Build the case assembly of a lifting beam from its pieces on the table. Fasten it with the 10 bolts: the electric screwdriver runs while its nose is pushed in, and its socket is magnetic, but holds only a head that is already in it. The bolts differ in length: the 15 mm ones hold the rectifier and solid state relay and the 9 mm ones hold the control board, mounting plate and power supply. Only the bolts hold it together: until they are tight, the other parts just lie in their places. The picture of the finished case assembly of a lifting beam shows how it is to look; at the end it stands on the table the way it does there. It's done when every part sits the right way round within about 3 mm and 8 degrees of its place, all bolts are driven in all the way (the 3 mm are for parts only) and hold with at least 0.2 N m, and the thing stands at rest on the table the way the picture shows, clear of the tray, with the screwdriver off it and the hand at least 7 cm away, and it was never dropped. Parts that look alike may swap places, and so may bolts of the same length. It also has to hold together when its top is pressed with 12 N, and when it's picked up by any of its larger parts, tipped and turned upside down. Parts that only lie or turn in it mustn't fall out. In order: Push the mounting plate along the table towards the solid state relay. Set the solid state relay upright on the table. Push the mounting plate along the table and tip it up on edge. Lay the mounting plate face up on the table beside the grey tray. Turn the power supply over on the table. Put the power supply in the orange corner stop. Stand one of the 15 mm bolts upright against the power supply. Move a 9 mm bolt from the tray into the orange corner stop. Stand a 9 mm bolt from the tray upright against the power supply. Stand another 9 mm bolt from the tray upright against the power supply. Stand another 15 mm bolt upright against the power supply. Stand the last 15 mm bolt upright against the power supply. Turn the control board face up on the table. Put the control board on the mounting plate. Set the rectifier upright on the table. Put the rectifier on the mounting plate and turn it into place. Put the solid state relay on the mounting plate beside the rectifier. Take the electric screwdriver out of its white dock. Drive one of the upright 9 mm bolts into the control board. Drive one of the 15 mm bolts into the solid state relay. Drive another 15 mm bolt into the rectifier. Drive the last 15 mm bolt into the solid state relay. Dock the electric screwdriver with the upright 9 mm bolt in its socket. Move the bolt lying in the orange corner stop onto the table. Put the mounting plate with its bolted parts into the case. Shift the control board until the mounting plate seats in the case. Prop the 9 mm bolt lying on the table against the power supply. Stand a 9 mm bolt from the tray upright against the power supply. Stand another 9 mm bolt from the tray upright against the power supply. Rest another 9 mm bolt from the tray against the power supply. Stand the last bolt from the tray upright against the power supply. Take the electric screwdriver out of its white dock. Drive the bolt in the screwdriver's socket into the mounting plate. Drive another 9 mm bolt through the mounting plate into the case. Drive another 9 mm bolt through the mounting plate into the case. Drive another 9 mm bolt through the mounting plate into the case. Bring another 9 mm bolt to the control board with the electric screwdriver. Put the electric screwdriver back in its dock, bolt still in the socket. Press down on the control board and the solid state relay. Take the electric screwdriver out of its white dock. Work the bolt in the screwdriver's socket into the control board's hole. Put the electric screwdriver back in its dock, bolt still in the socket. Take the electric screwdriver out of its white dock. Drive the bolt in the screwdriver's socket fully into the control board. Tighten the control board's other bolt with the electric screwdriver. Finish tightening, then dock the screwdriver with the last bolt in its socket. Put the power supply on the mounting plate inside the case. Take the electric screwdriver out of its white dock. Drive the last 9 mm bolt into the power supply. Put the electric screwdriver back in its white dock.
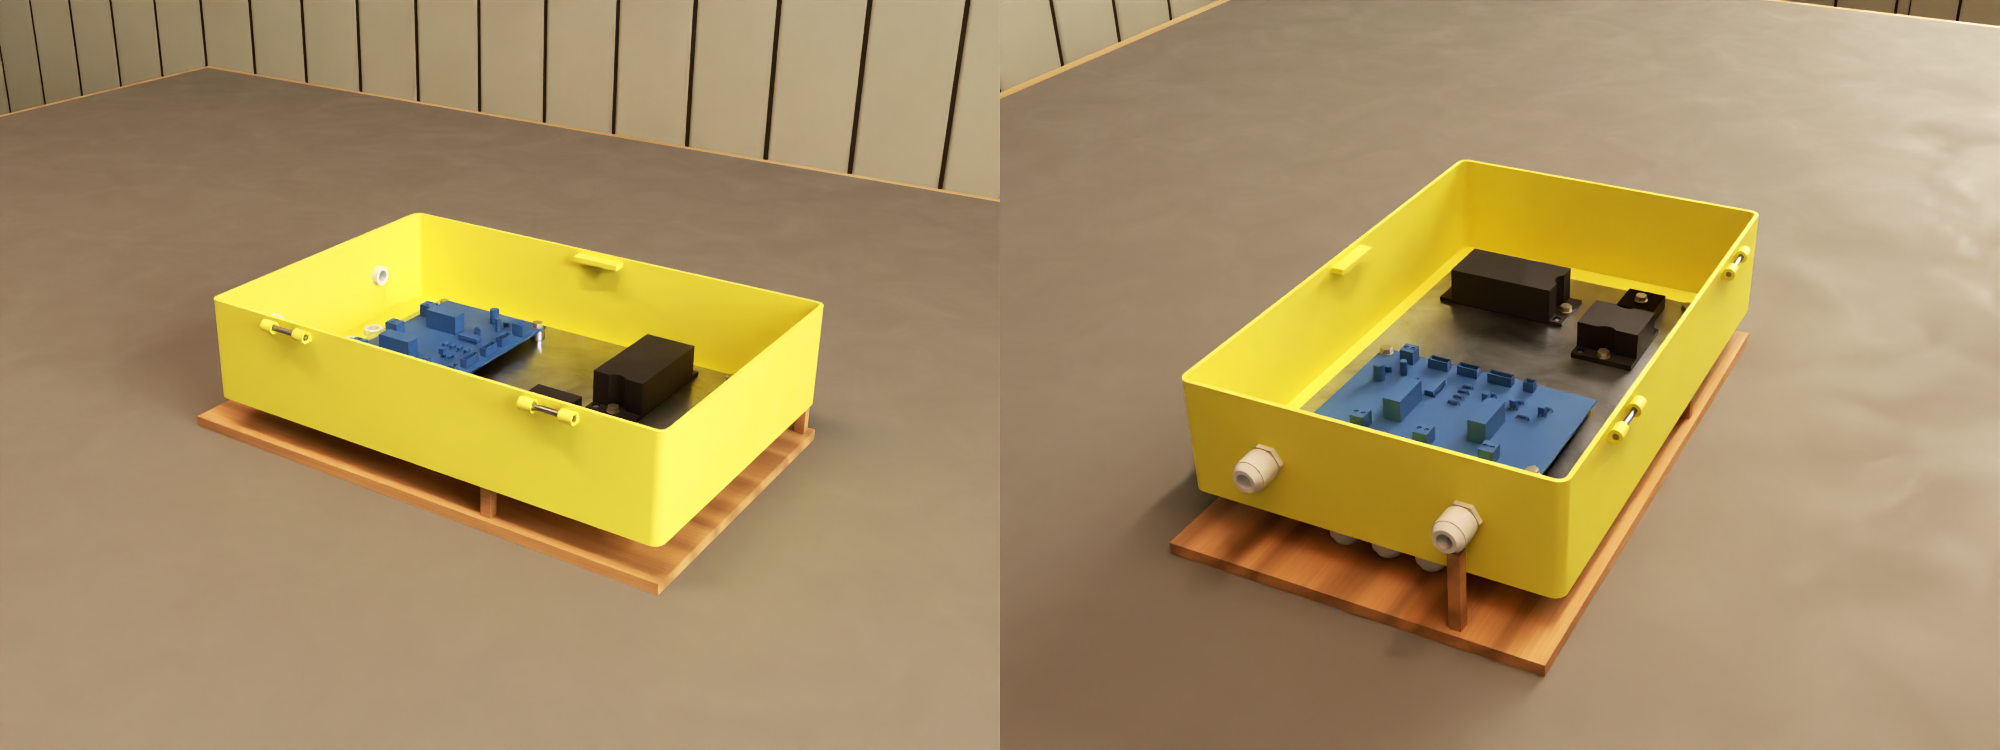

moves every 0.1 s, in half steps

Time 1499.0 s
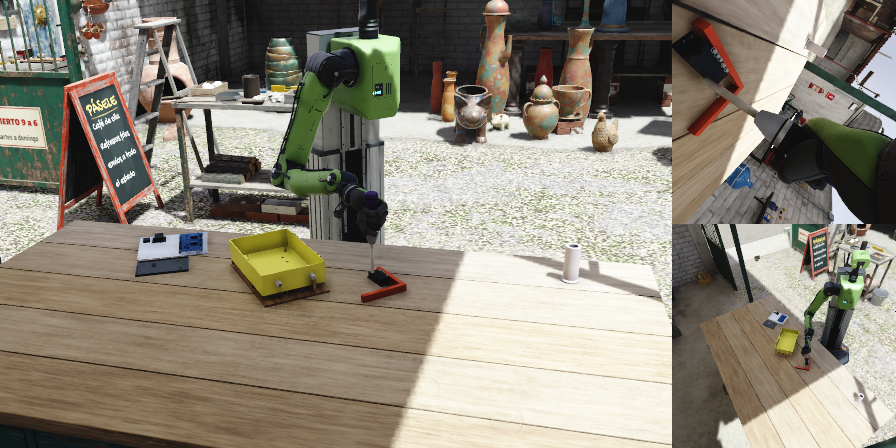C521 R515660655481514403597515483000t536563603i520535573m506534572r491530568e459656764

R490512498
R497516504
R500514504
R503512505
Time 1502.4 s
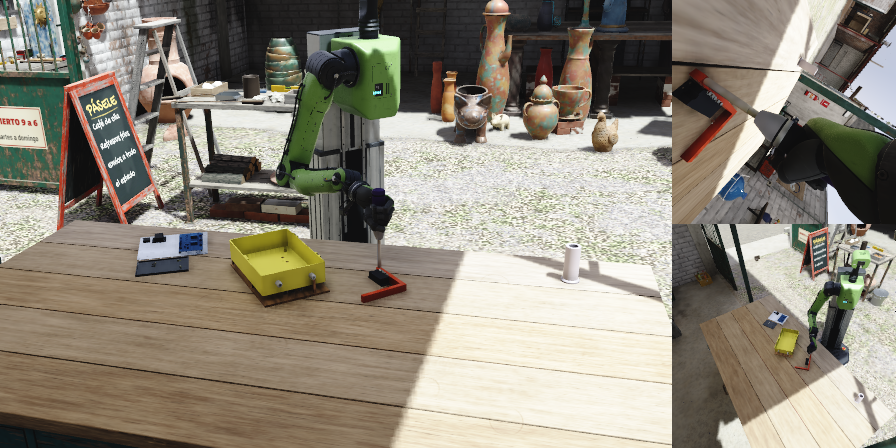C521 R522662668487514402598514489000t536563603i520535573m505534572r491530567e461659775

hold
hold
Rr500512481
hold
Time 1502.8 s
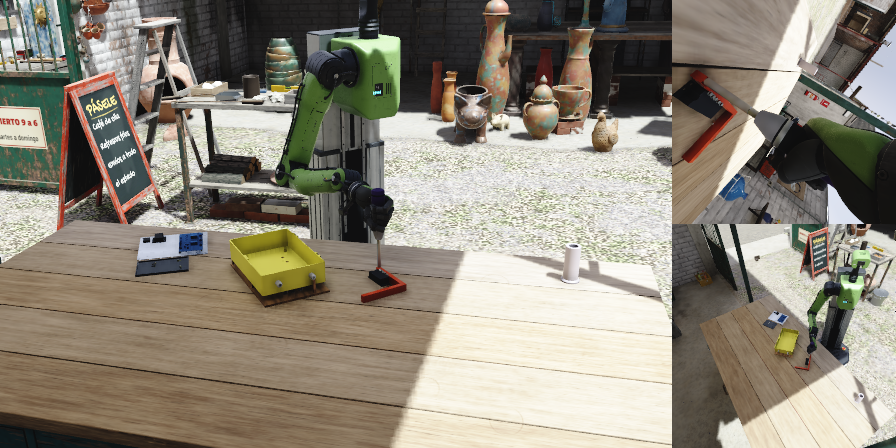C521 R522662668487514402598514489000t536563603i520535573m505534572r491530567e461659775

hold
Rr499512481
hold
hold
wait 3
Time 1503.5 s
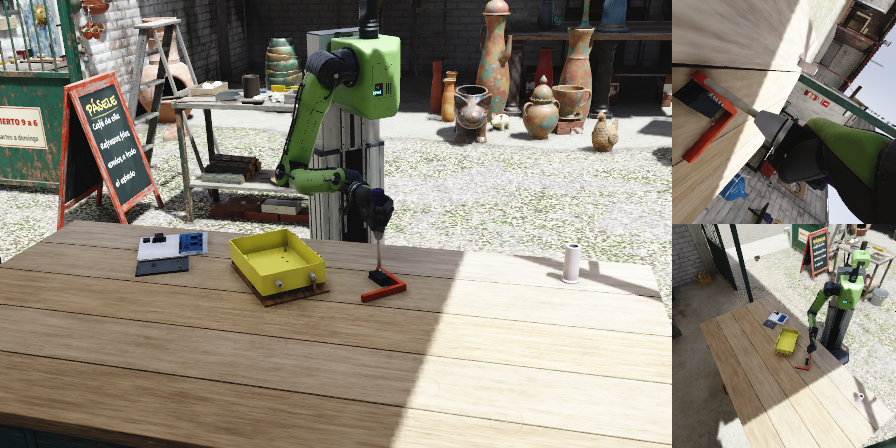C521 R522662668487514402598514489000t536563603i520535573m505534572r491530567e461659775

hold
hold
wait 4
R500498500
R500492500
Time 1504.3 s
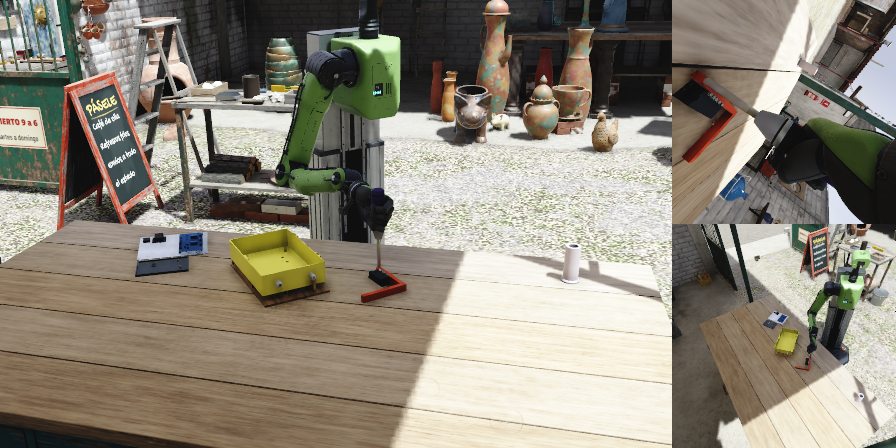C521 R522662669486515402598515488000t536563603i520535573m505534572r491530567e461659775

R500486491500500500500
R503480479500502500500m500509481
R503486470500504500500
R505494469502504499500
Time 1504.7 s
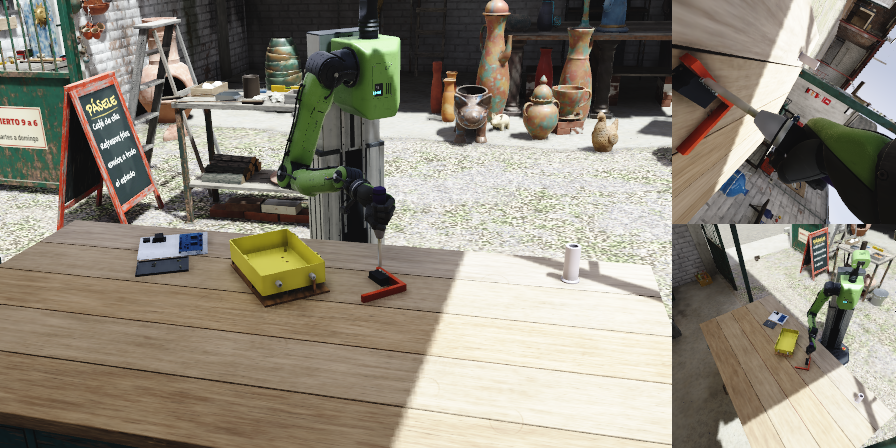C521 R522660663484514402598515486000t536563603i520535573m506534572r491530567e463659771

R504498476502504499500
Rr498512481
hold
hold
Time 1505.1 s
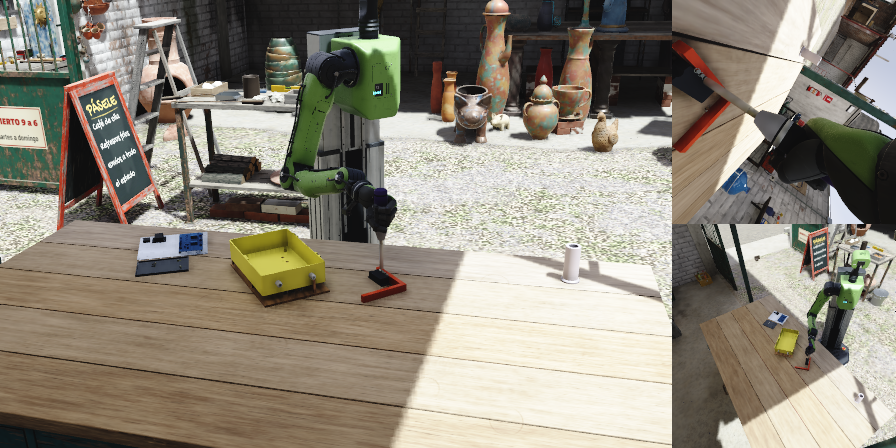C521 R523659661483514402598514485000t536563603i520535573m505534572r491530567e465659768

hold
Rr499512481
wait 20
Rr500512481
hold
hold
Ri501508482
Rr499512481
hold
hold
hold
hold
hold
hold
hold
hold
Rr498512481
hold
hold
hold
hold
hold
hold
hold
hold
Rr499512481
hold
hold
hold
hold
Ri501508481
hold
hold
hold
hold
hold
hold
hold
hold
Rr500512482
hold
hold
hold
Rr499512481
hold
hold
hold
hold
hold
hold
hold
hold
Rr498512481
hold
hold
hold
hold
hold
Rr499512481
hold
hold
hold
hold
hold
hold
hold
hold
hold
hold
hold
hold
Rt497510494
hold
Rm499509481
hold
hold
hold
Ri502508481
R501502506
R502504510m500509481
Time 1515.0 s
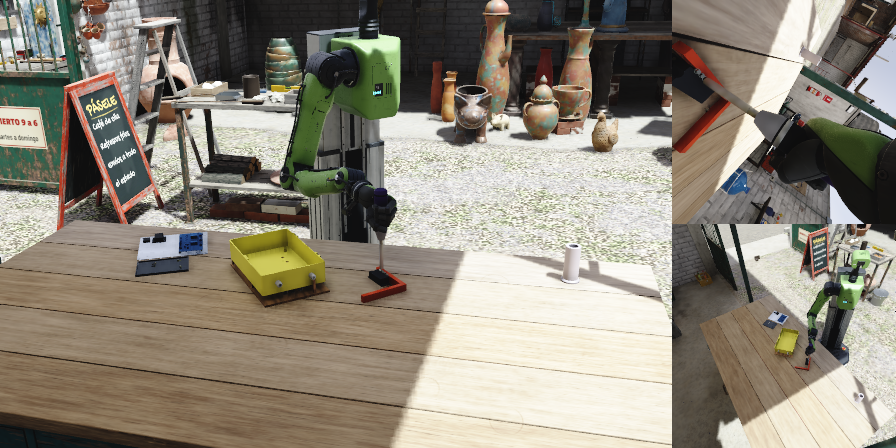C521 R523660661483514402598514485000t536563603i520535573m505534572r491530568e465659768

R502506510502498499500r500512480
hold
R500502504
R499504503t498510493
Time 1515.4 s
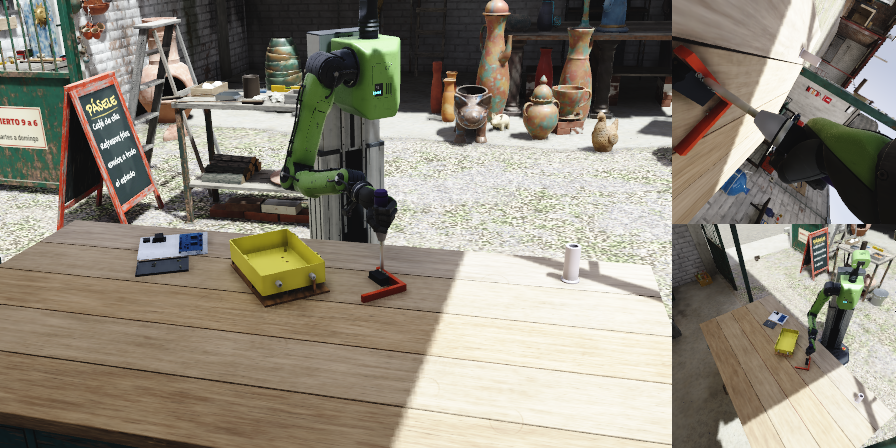C521 R523660662484514402598514486000t536563603i520535573m505534572r491530568e465659769

hold
Rr499512480
Rt498510494
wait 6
Ri501508482r498512480
hold
hold
hold
hold
R500500504
R500502504
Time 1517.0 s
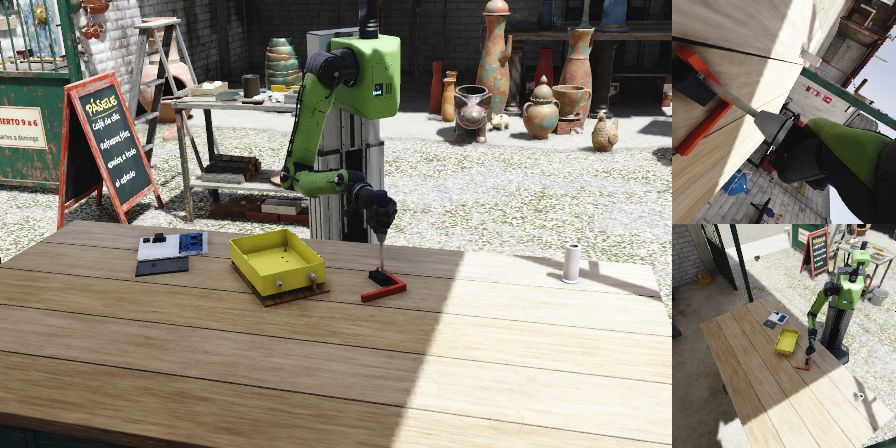C521 R523661661484514402598514486000t536564603i520535573m505534572r491530567e465659769

R500504504
R499502503
R498502501r499512481
R499502498
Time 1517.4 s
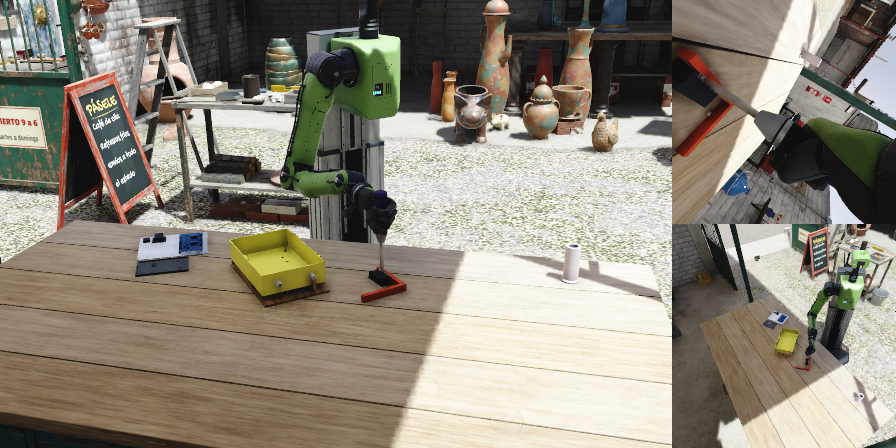C521 R523661661484514402598514486000t536564603i520535573m505534572r491530567e465659769

R499504498
R500504496501500502500m500509481
hold
R500504496
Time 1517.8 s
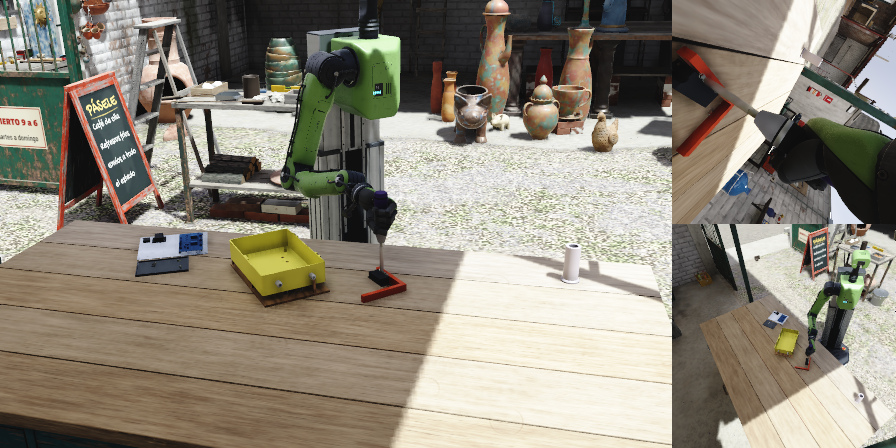C521 R523662661483515403598514485000t536564603i520535573m505534572r491530567e466659769

Ri501508481
R498506496
hold
hold
R501504497
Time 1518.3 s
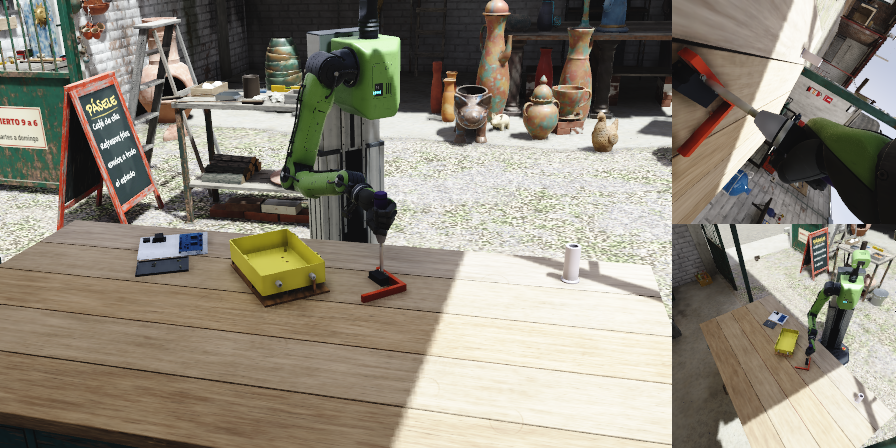C521 R523662661483515403598514485000t536564603i519535573m505534572r491530567e466659769

R500502500r500512481
R501500502
R501496502
R503496501
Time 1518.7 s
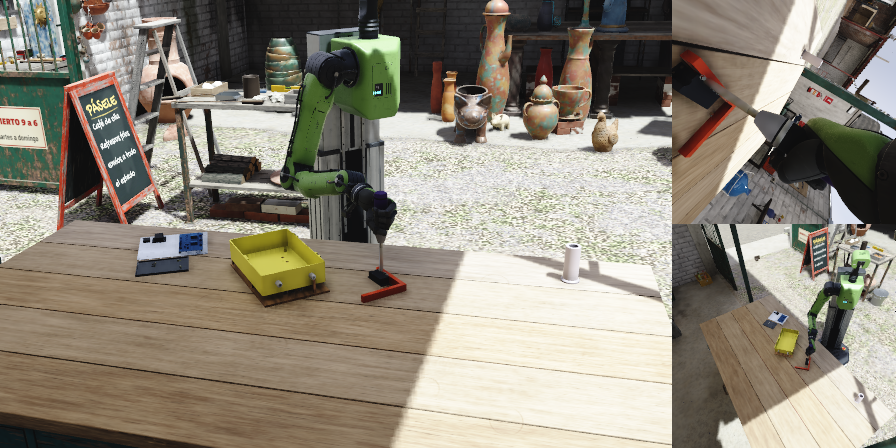C521 R523662662483515402598515486000t536564603i519535573m505534572r491530567e465660770

R501492502
R501486502
R501482502
R501480502r499512481
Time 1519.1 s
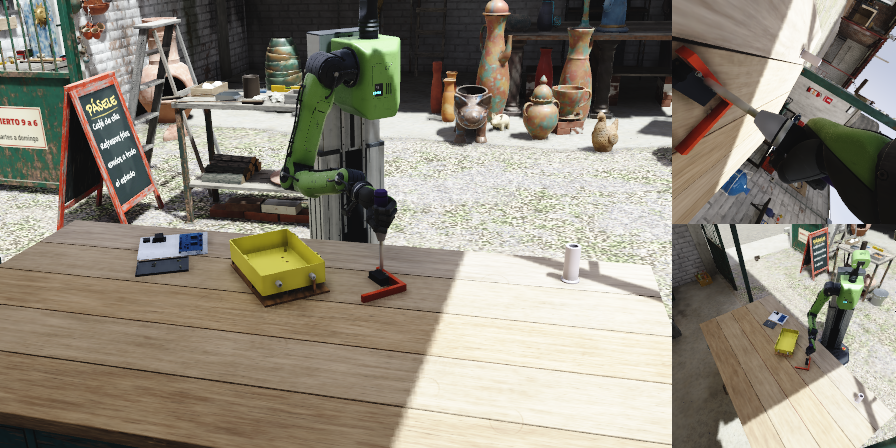C521 R523660662483514402598515485000t536564603i519535573m505534572r491530567e465659769

R500476504
R500478504
R500488504502500499500
hold
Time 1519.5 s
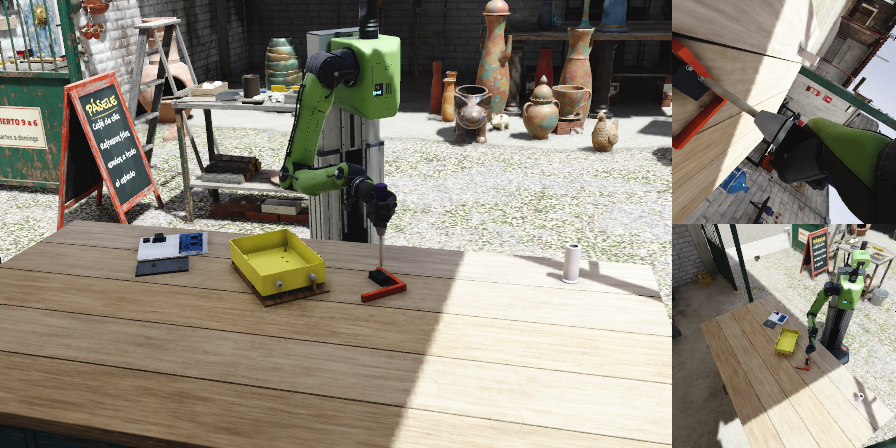C521 R523656662483514402598515485000t536564603i519535573m505534572r491530567e465659768

hold
hold
hold
Rr498512481
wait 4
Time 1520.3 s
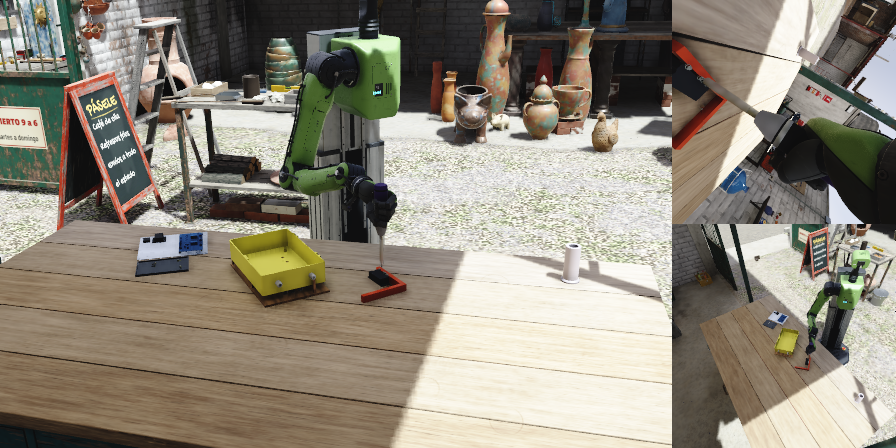C521 R523656662483514402598515485000t536564603i519535573m505534572r491530567e465659768

hold
hold
hold
Rr499512481
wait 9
Ri502508482
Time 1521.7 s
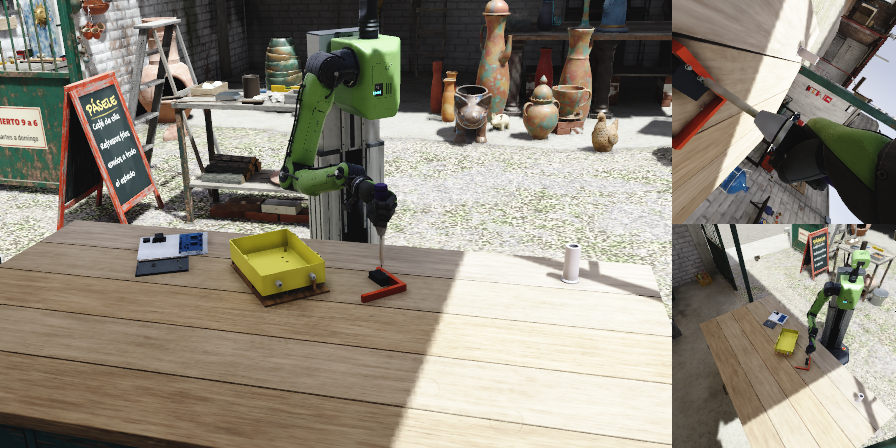C521 R523656662483514402598515485000t536564603i520535573m505534572r491530567e465659768

hold
Rm500510482
Rr500512481
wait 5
Rm500509481r499512480
Ri501508482
hold
hold
hold
Rr498512481
hold
hold
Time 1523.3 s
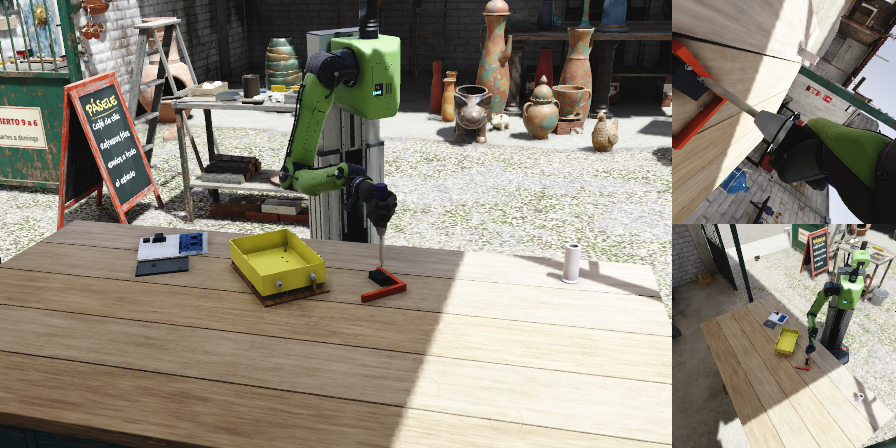C521 R523656662483514402598515485000t536564603i520535573m506534572r491530567e465659768

hold
hold
hold
hold
hold
hold
Rr499512481
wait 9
Ri501508481
hold
hold
hold
hold
Rm499509480
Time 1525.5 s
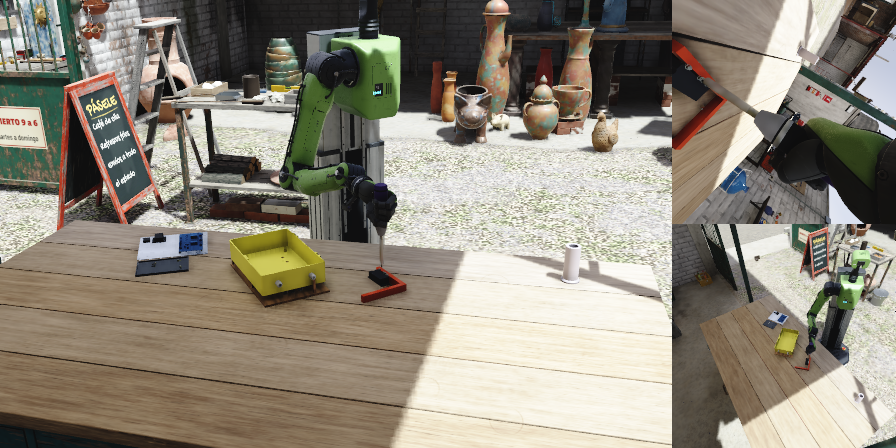C521 R523656662483514402598515485000t536564603i520535573m506534572r491530567e465659768

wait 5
Rr500512481
Rm500509480
hold
hold
hold
Rr499512481
hold
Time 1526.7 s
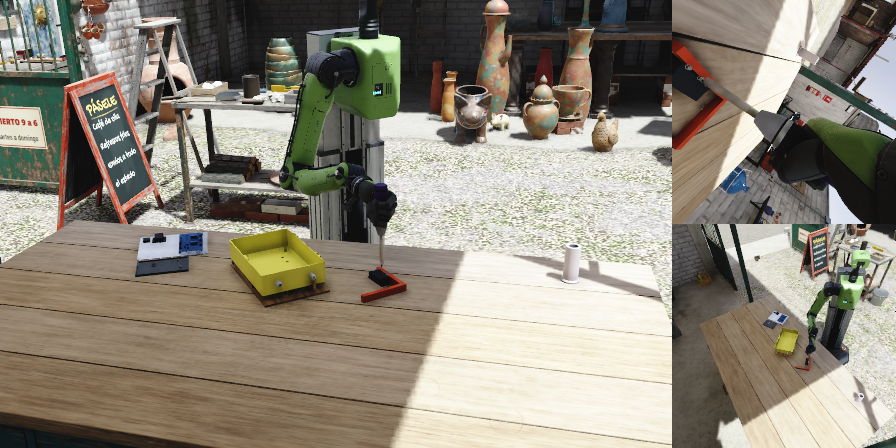C521 R523656662483514402598515485000t536564603i519535573m505534572r491530567e465659768

hold
hold
hold
hold
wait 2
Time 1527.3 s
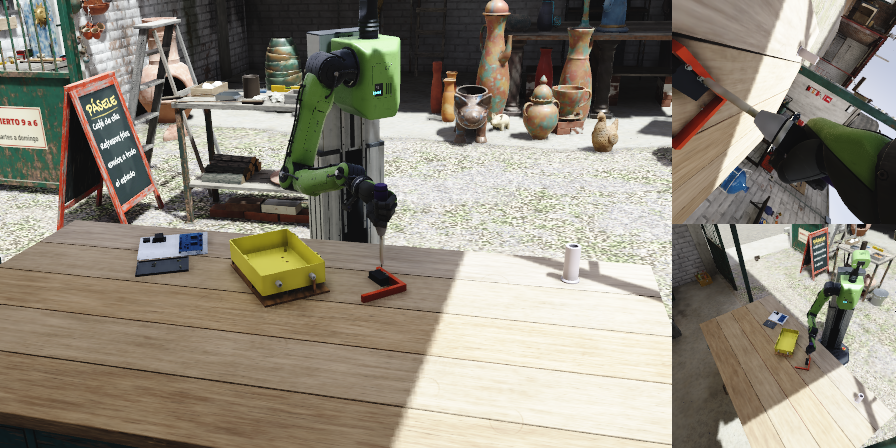C521 R523656662483514402598515485000t536564603i519535573m505534572r491530567e465659768

hold
Rr498512481
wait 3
Ri501508482
hold
Rm500509480r499512481
R500494504
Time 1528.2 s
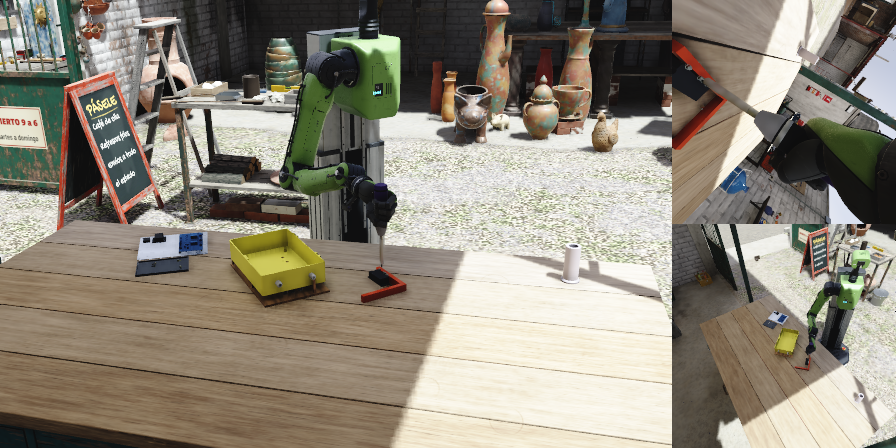C521 R523656662483514402598515485000t536564603i519535573m505534572r491530567e465659768

R500486504502500499500
R500470504502502499500
R500456504
R499438503502504499500
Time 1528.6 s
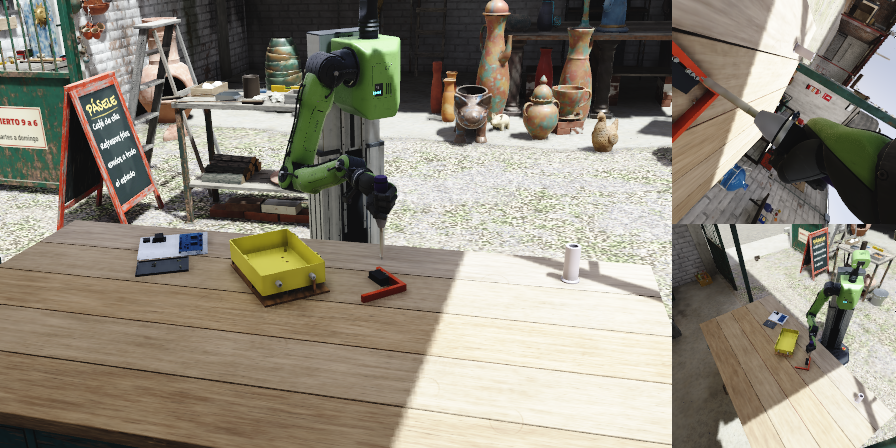C521 R523650662482514403598514484000t536564603i519535573m505534572r491530567e464658766

R497424504502506499500
R496416502502508499500
R497420504503508501500
R497428504501508502500
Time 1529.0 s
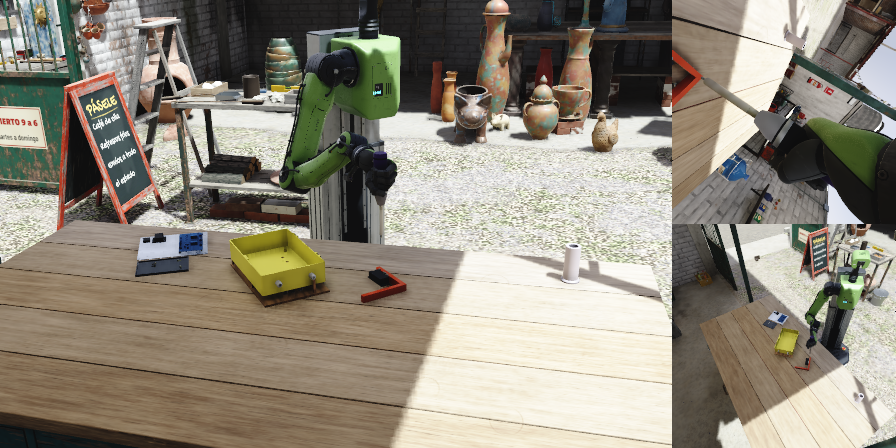C521 R522633662476514404597515478000t536564603i519535573m505534572r491530567e466656758

R499442503500506500500
R498462501502504499500
Ri502508482
hold
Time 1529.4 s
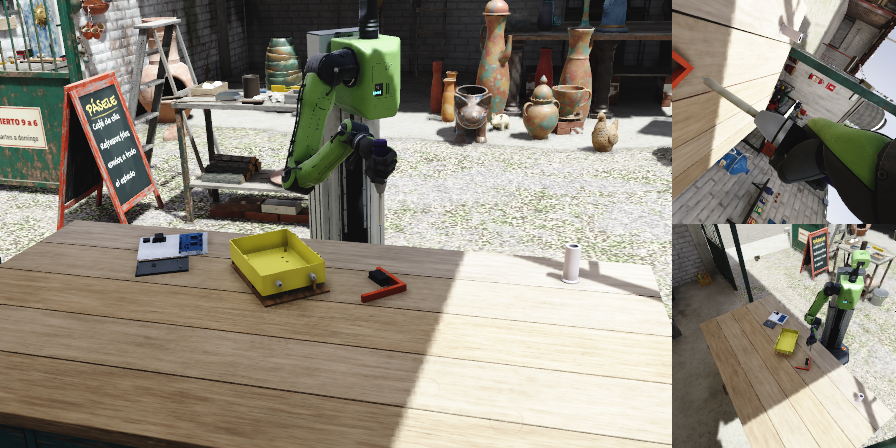C521 R521627662474514405596515476000t536564603i520535573m505534572r491530567e468655753

hold
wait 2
R501500502502500499500 B500500497
R493498503r500512481 B500500490
R477498502502502499500 B500500479
